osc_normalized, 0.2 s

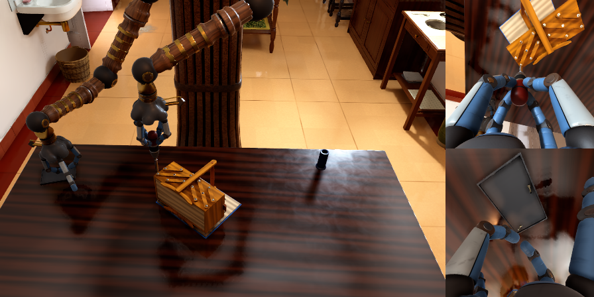R 541 -602 814, -8 14 -99, -49 86 16, 10, tips 0 -14 162, 146 0 157, 0 15 163, -146 0 158. L 674 -182 1106, -3 -2 -100, 49 87 -3, 28, tips 0 23 178, 23 0 178, 2 -24 178, -23 -1 178. Base. Camera 1720 48 1982, -75 2 -66, 1 100 2

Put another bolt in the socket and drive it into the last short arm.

[0.000, 0.000, 0.000, 0.000, 0.000, 0.000, 0.90, 0.000, 0.000, 0.000, 0.000, 0.000, 0.000, 0.000, 0.000, 0.000, 0.000, 0.000, 0.000, 0.000, 0.000, 0.000, 0.000, 0.000, 0.000, 0.87, 0.006, 0.000, 0.000, 0.000, 0.000, 0.000, 0.000, 0.000, 0.000, 0.000, 0.000, 0.000, 0.000, 0.000, 0.000]
